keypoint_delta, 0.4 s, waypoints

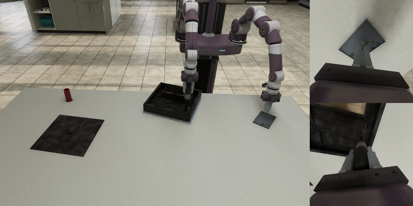R 203 704 1165, 0 100 0, 100 0 -1, 35. L 691 815 1112, -1 99 -11, 99 0 -11, 2. Base. Camera 877, 0 56 83, 100 0 0

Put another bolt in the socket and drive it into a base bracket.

R500504500511500500491500500 L500500500495500500504500499 B500500500
